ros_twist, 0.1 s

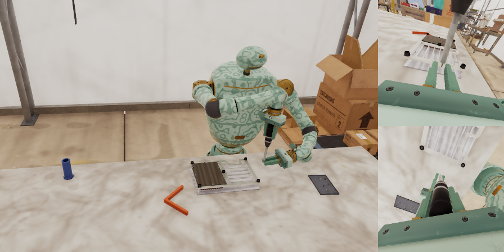R 469 25 238, 0 -1 -100, -82 -57 1, 34. L 470 33 78, 3 -99 -15, -100 -3 0, 16. Base. Camera 1696 -625 1013, -86 17 -49, 17 98 4

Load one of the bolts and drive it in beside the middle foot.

right_twist: {linear: {x: 0.000, y: 0.000, z: 0.000}, angular: {x: 0.00, y: 0.00, z: 0.00}}
right_gripper: {position: 0.000}
left_twist: {linear: {x: -0.006, y: 0.000, z: 0.002}, angular: {x: 0.00, y: 0.00, z: 0.00}}
left_gripper: {position: 0.016}
cmd_vel: {linear: {x: 0.000, y: 0.000}, angular: {z: 0.00}}
